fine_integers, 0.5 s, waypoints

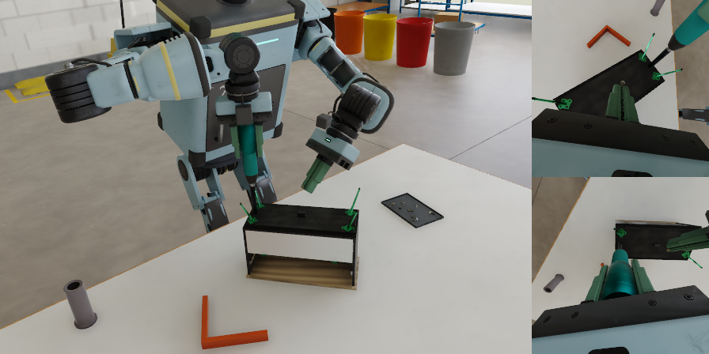R 407 -215 308, 2 -1 -100, 58 81 0, 36. L 491 -121 219, -7 -66 -75, -100 10 1, 2. Base. Camera 1143 -685 716, -72 50 -48, 60 80 -7
40689,-21468,30769,9533,29742,-21,3643,49099,-12125,21920,16990,-18671,6305,188,0,0,0

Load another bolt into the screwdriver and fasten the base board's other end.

40671,-21510,30343,9552,29781,-98,0,49004,-14513,17597,16881,-18726,6433,0,-1,2,0
